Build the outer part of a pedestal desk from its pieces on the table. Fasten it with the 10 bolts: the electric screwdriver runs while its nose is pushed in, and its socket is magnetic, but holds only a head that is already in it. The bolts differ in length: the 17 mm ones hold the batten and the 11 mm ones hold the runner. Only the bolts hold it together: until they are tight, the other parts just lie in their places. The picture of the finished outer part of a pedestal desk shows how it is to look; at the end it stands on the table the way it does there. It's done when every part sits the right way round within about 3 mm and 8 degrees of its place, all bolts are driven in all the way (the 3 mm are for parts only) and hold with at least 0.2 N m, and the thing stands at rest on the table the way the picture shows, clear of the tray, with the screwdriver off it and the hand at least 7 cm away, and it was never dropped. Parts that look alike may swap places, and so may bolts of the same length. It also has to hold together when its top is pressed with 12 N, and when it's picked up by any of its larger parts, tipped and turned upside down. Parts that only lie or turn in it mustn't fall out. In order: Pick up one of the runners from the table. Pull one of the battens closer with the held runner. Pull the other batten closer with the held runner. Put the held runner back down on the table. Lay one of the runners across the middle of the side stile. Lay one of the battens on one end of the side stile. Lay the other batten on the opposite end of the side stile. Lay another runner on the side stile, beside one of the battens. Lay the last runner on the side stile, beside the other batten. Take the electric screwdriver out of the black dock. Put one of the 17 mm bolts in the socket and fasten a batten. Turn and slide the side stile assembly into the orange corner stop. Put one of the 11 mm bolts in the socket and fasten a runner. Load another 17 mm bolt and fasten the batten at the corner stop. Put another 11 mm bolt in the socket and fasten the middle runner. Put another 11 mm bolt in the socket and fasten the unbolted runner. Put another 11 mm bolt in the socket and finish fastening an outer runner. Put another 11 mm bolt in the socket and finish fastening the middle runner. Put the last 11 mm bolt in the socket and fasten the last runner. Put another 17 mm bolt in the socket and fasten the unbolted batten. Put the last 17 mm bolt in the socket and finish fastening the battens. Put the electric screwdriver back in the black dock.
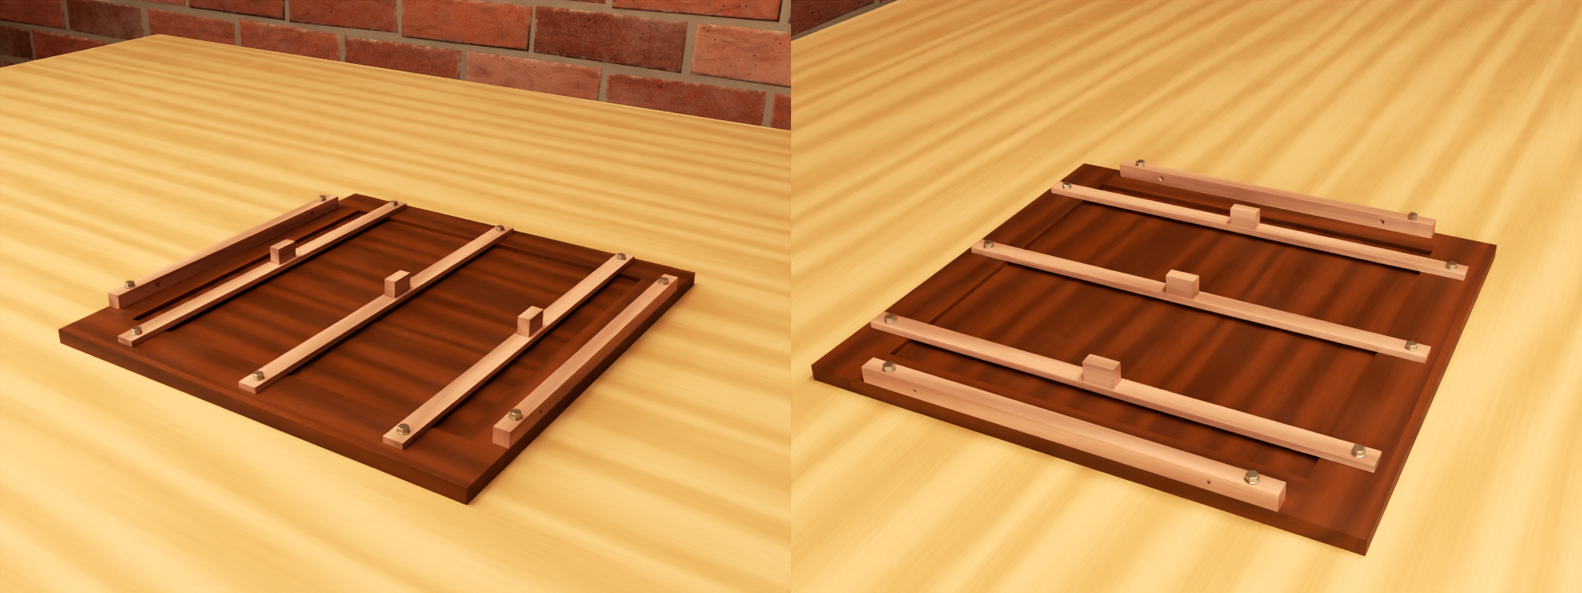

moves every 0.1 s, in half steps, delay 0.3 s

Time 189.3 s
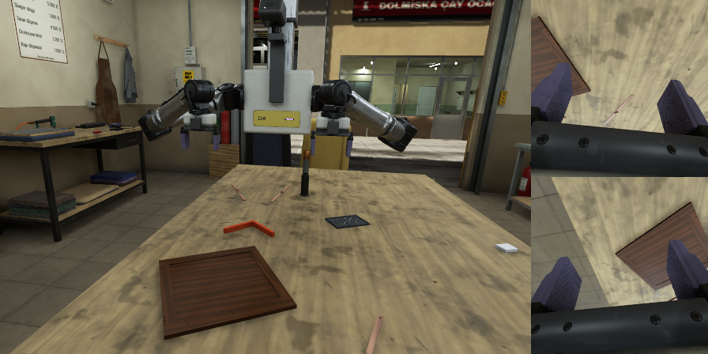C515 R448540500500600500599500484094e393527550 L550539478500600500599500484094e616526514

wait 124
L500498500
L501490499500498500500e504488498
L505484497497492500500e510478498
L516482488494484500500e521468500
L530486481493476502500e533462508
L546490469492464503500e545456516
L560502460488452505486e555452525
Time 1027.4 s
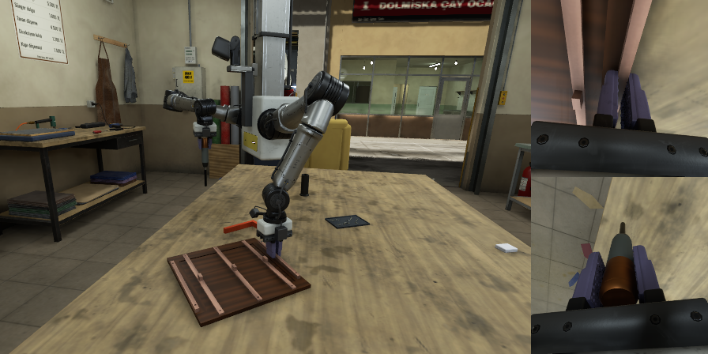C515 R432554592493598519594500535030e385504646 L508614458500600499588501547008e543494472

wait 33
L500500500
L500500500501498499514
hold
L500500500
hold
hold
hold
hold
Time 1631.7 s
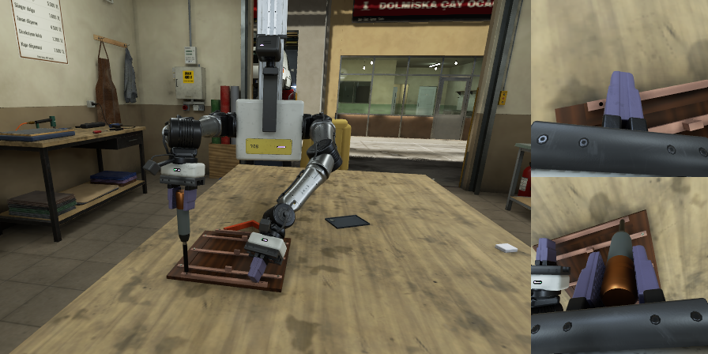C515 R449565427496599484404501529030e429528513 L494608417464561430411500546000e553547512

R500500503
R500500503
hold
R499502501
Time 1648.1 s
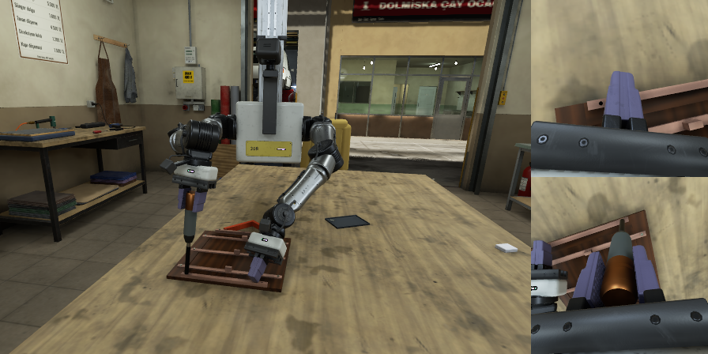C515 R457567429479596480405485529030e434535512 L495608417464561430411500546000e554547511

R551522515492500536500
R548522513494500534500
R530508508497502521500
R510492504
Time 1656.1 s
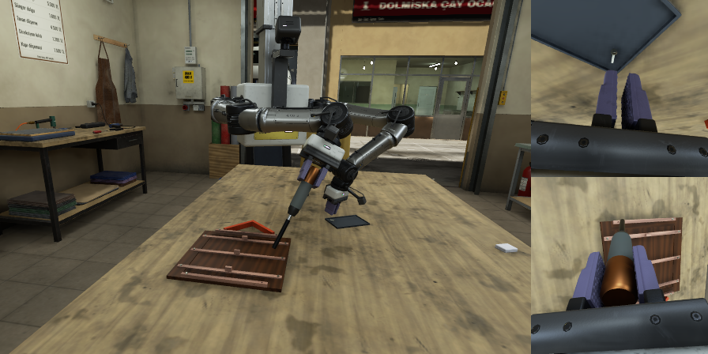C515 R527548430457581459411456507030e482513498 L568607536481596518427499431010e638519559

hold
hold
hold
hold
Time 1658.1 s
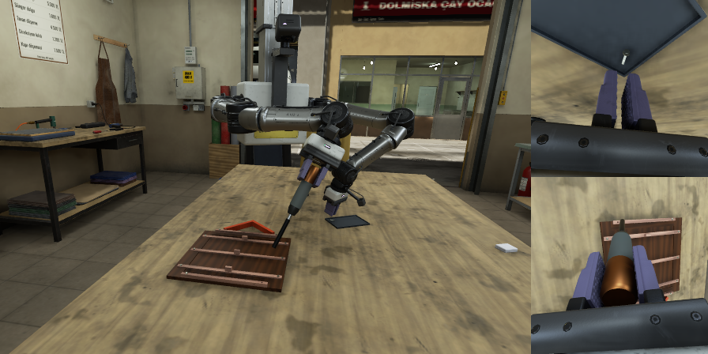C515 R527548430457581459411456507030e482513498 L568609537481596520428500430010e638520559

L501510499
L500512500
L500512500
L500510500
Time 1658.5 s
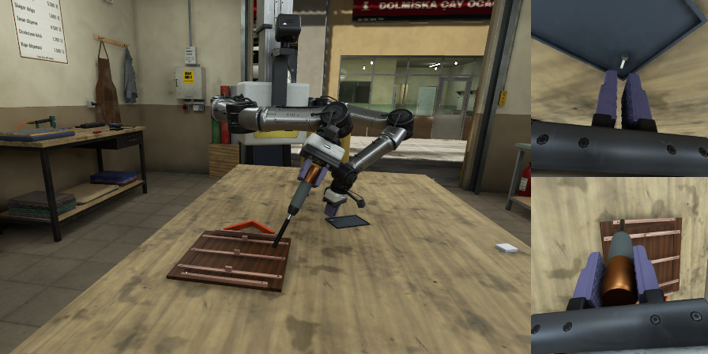C515 R527548430457581459411456507030e482513498 L568611537481596520428500430010e637522559

L500508500
L500506500
L500506500
L500506497
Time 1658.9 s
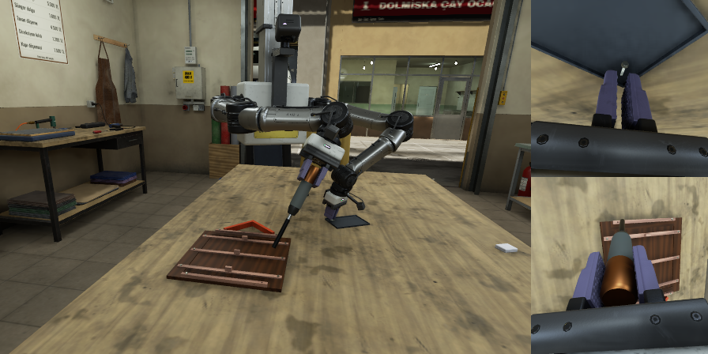C515 R527548430457581459411456507030e482513498 L568613537481596520428500430010e637523559

L500506497
L500506500
L500506500
L500500500
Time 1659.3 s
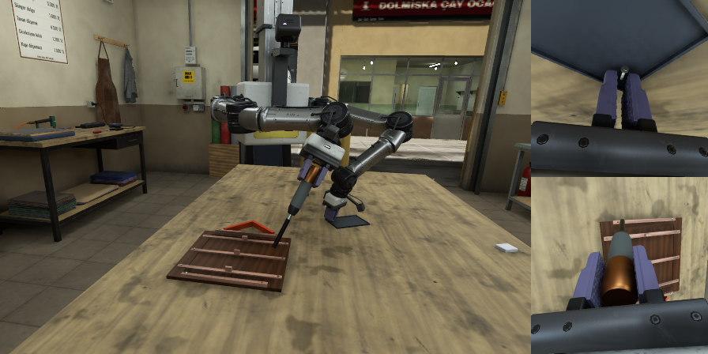C515 R527548430457581459411456507030e482513498 L568614537481596520428500430010e636524558

hold
hold
hold
L500500500
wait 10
L499502499500500500490
hold
hold
hold
hold
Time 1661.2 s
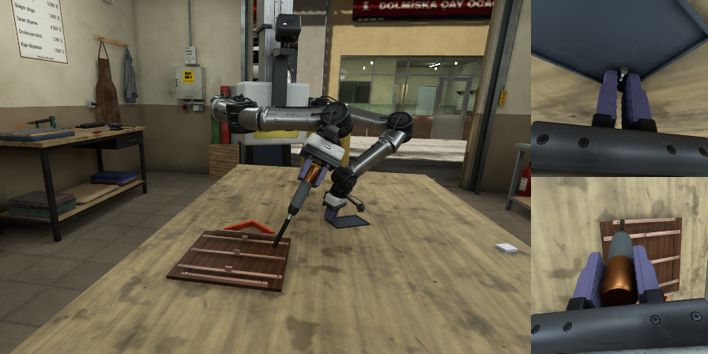C515 R527548430457581459411456507030e482513498 L568615537481596520428500430010e636524558

hold
hold
hold
hold
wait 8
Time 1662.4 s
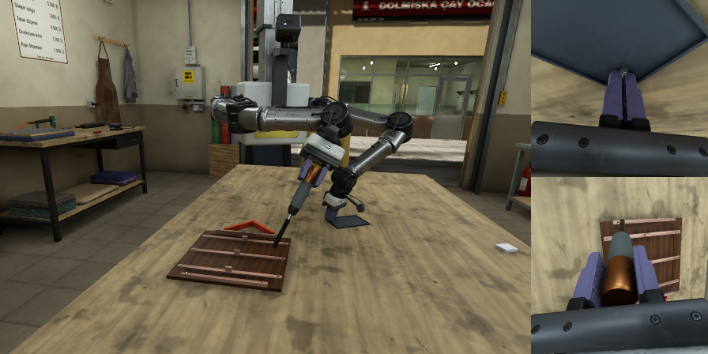C515 R527548430457581459411456507030e482513498 L568615537481596520428500430001e636524558

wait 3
R500490503 L499494499497500500500
R500478506500502500500 L498488496494502500500
R502460513500502497500 L495480488489504501500
R504446517500504494500 L490478478482508500500
R507426522501506493500 L484476467470512498500
R509410526502506491500 L477478456462516498500
R512400532501508490500 L474484448454520497500
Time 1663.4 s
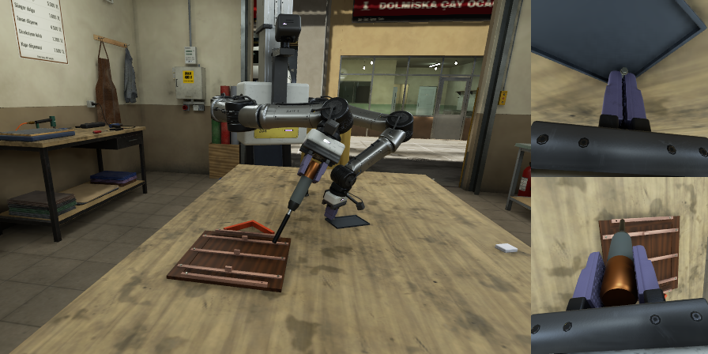C515 R527543432458581460410457508030e480510498 L567612535481597515427496432001e637522558

R509398535501508490500e493440505 L469492441450522493500
R508400539501510490500e491424508 L468494440447522490500
R507402544502510489500e487412512 L467496438447522488500
R512410550502512486500e488412516 L469496438447522485500
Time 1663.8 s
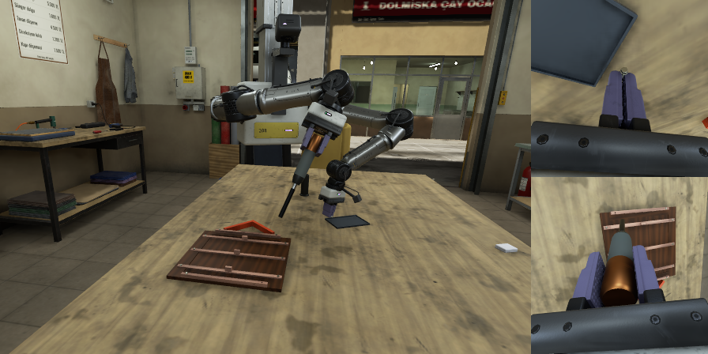C515 R529524438461584463408463512030e479500498 L562608526484598489419481445001e634521556

R515420556503514484500e487418521 L468498440448520483500
R515436564505516483500e483430519 L468494440448518480500
R516454573504518480500e475442516 L467492438448518478500
R517486577504520480500e469458510 L467492438447516475500
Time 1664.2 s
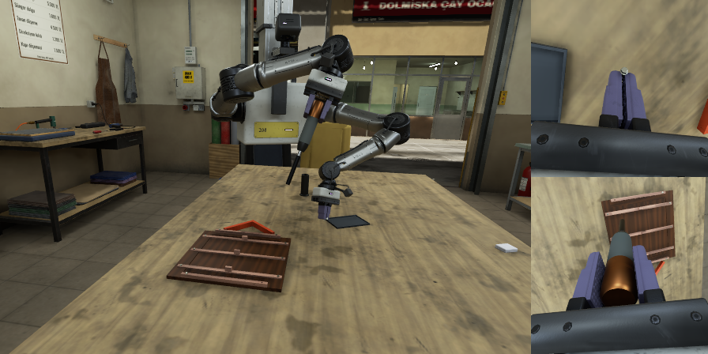C515 R531505448467588467406472519030e476483501 L555607513488589456409472468001e629527552

R519514578507520480500e466466508 L467490441449514473500
R517544574507518483500e468472506 L470490444452510473500
R516562570507518483500e469486502 L471488448456508472500
R512578562508516485500 L476488458463506475500
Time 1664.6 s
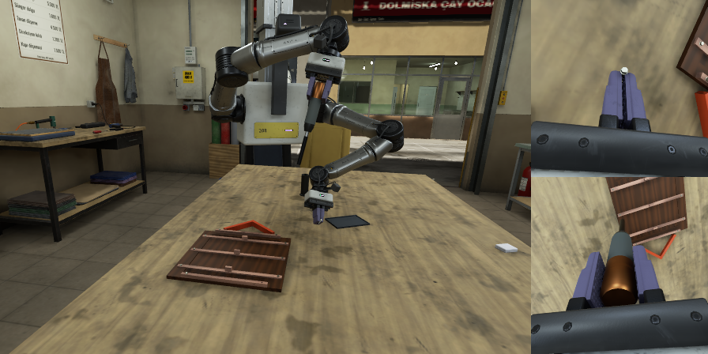C515 R535499463476593473406484530030e470473503 L548605501494569428403479489001e620534546

R510586555506514487500e478530483 L481486467471504482500
R510592546505512488500 L490490481481504488500
R511596539505510491500 L496492489488502492500
R509596532507510493500e495546485 L500496494
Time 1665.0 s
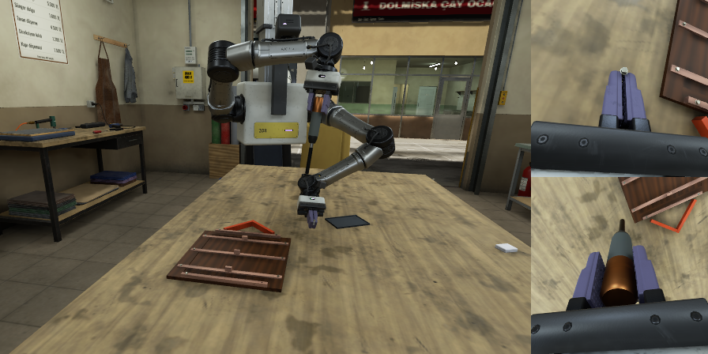C515 R537512476484597480409493540030e465474502 L543603491499546411400495498001e610538542

R507592528504508493500 L500498497
R506578521502508494500e496552486
R504562517504506496500
R505542510
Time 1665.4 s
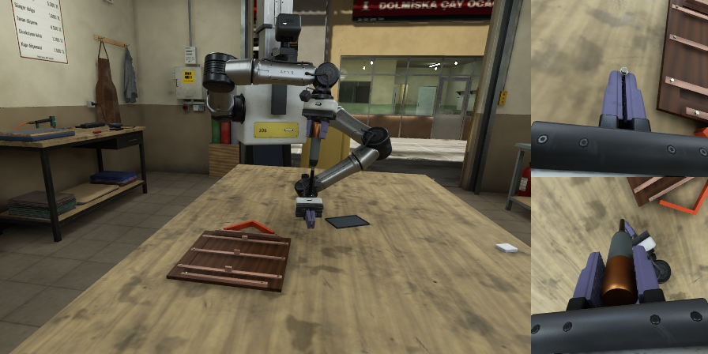C515 R539532484489598484412498547030e463483499 L542601489500539408400500500001e609538541

R502524504
R501512501
hold
hold
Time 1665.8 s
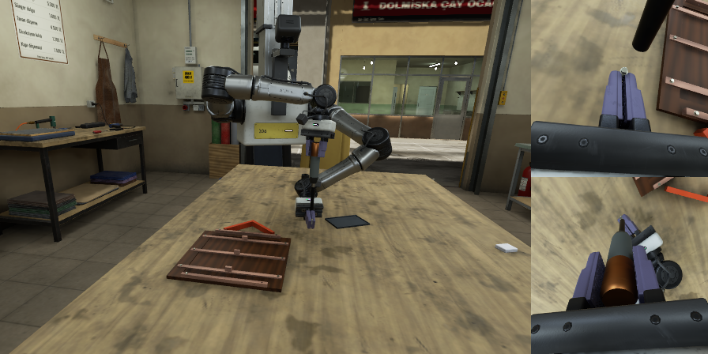C515 R540543487491599486413499550030e463491497 L542601489500539408400500500001e609538541

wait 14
R501504499
R503510497
R504516496
R503516497
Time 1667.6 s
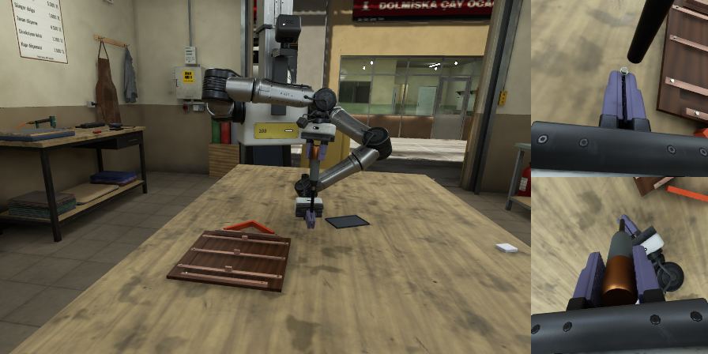C515 R540545487491599486413499550030e463491497 L542601489500539408400500500001e609538541

R500514497
R500512497 L500498500
R501508499
R500506500
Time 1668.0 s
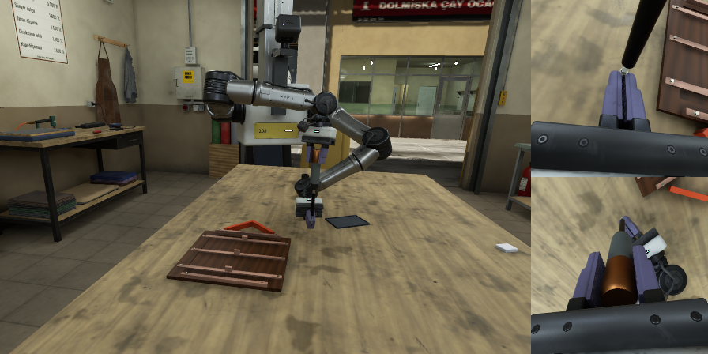C515 R541548487491599486413499550030e464493496 L542601489500539408400500500001e609538541

R500502500
hold
hold
hold
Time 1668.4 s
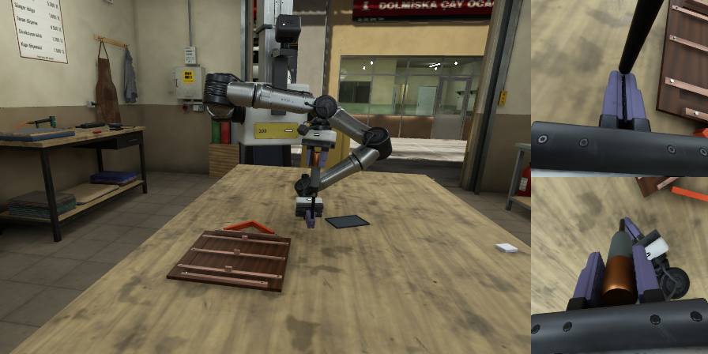C515 R541550486491599486413499550030e464494496 L542601489500539408400500500001e609538541

hold
R500498500
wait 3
R500498500500502500500
R500500500500516500500
R501500499500530500500
R500500500500538500500
R497500500499540499500
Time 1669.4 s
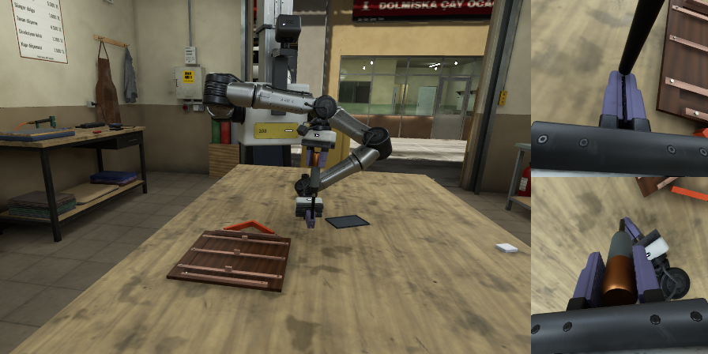C515 R541550486491599486416499554030e464494496 L542601489500539408400500500001e609538541

R497500500499540499500
R499500499500540500500
R500500500500540500500
R501500501499540499500
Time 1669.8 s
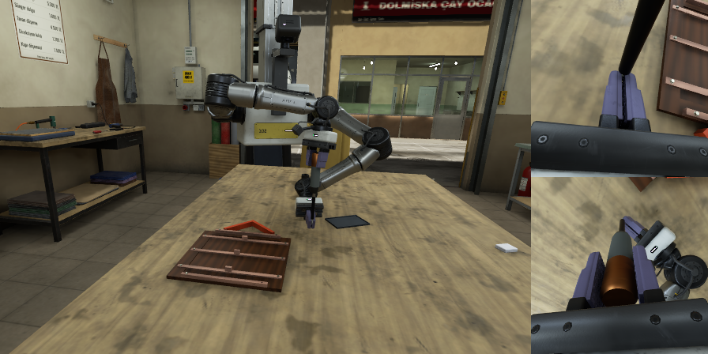C515 R540550487487599489434500575030e466495496 L542601489500539408400500500001e609538541

R500500503497540500500
R501500501499540499500
R500498500499540499500
R500498500500540500500
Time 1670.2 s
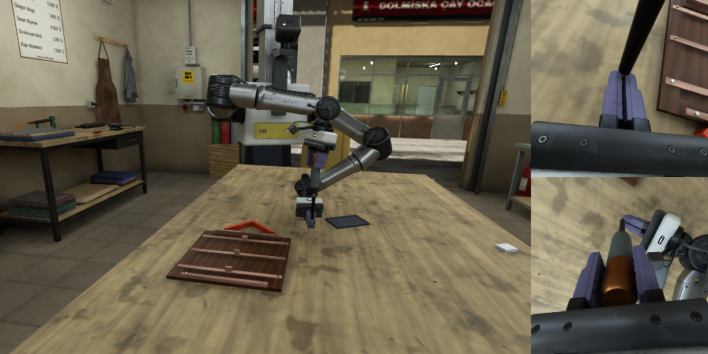C515 R540550487484599493458500591030e467495496 L542601489500539408400500500001e609538541

R500498500499540499500
R500500500499540499500
R500500500499540499500
R500502500500538500500
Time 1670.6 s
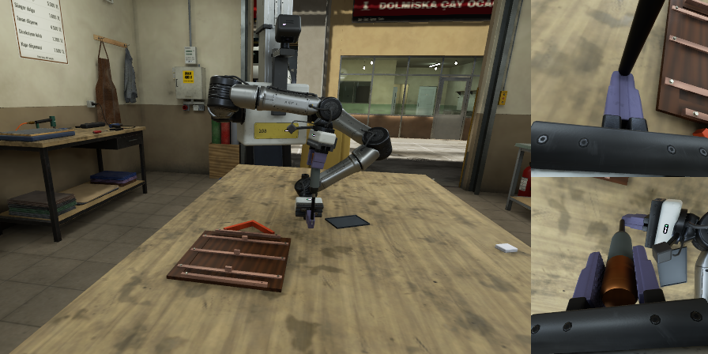C515 R540550487483598498485500599030e468496496 L542601489500539408400500499000e609538541

R500500500499516499500
R501500499499492499500
R501500499499486499500
hold
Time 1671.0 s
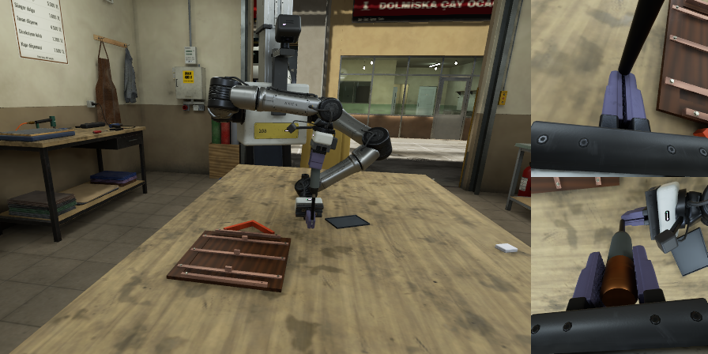C515 R540551488483598502508500600030e468497496 L542601489500539408400500500001e609538541

hold
hold
Re494590492
hold
hold
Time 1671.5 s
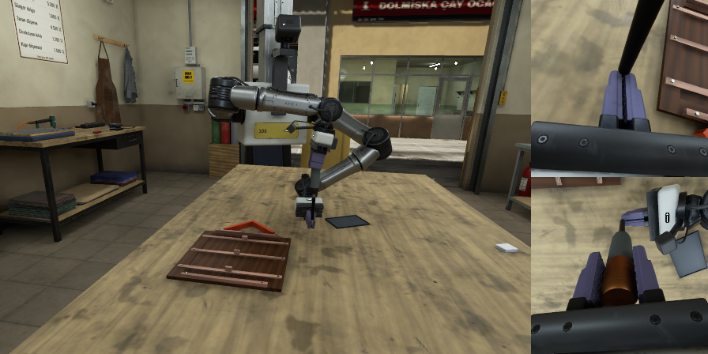C515 R540551487483598500502500600030e468497496 L542601489500539408400500500001e609538541

hold
hold
hold
hold
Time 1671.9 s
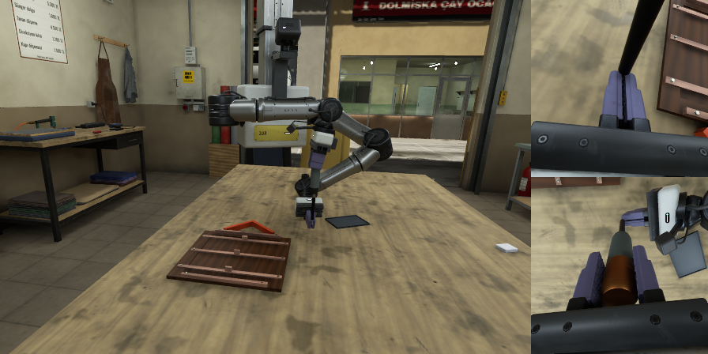C515 R540550488483598500502500600030e467508495 L542601489500539408400500500001e610539541

hold
hold
hold
L500500500500500500514
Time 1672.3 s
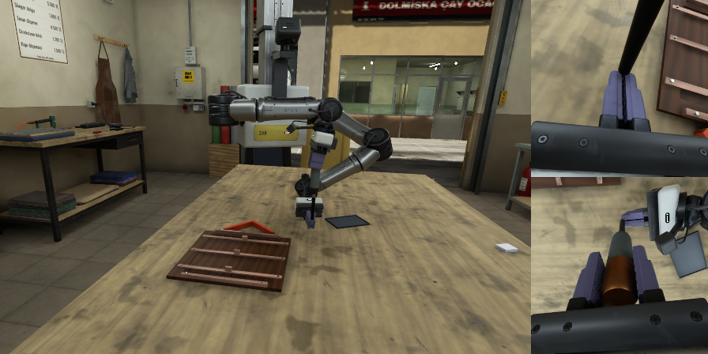C515 R540551488483598500502500600030e467508495 L542601489500539408400500500001e610539541

L500500500500500500510
hold
hold
hold
L500500500
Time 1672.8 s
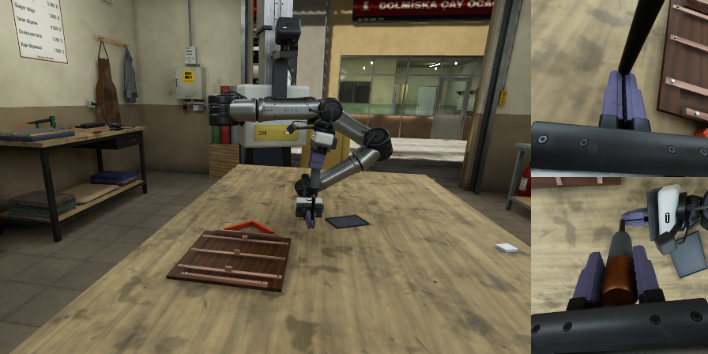C515 R540551487483598500502500600030e467508495 L542601489500539408400500500001e610539541

hold
hold
hold
hold
L500500506
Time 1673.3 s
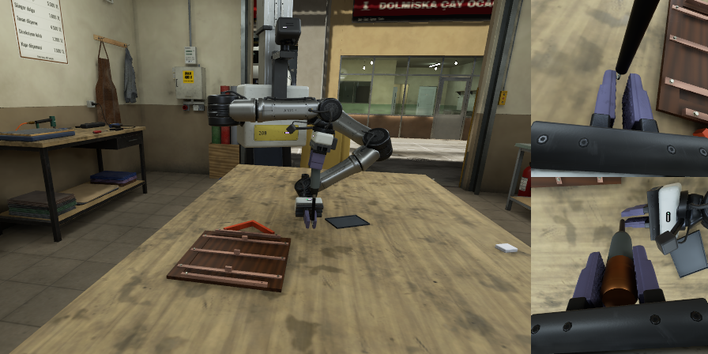C515 R540551487483599500502501600030e467508495 L542601489500539408400500500011e610539541

L501502514
R499496499500498500500 L500502518
R498494496500496500500 L501500508
R492492488501492499500 L502498504501500499500
R486490474501484499500 L505494515506500500500
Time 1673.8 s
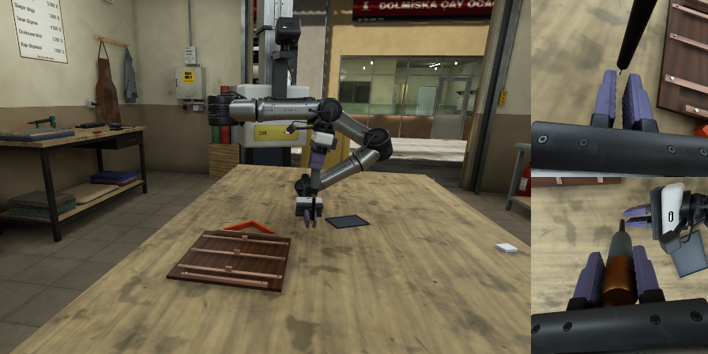C515 R540551487483599500502500600030e467508495 L542602491500539408400500500011e610540541

R475492459501474499500 L509490538511500499500
R464496444501464499500 L515484556516500500500
R456500432501456496500 L519476563521500500500
R453504421501450496500 L525464559527500500500
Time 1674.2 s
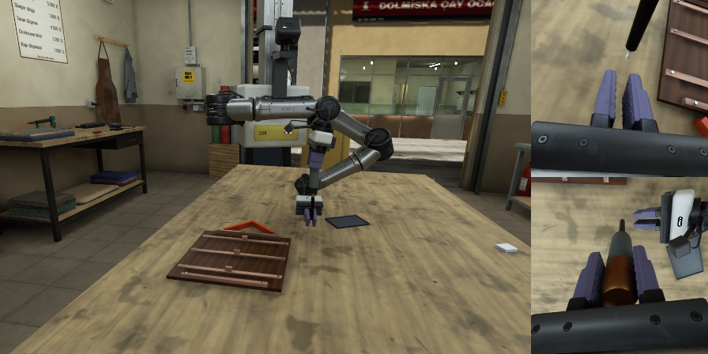C515 R537549483484599499490500600030e464508495 L543600495500543410400500500011e612538542

R451506417500446497500 L529456558530500500500e542440513
R451508417500444497500 L532450558533500499500
R450508418500444497500 L529450558534500501500
R448508417499444499500e470500500 L526454558534500501500
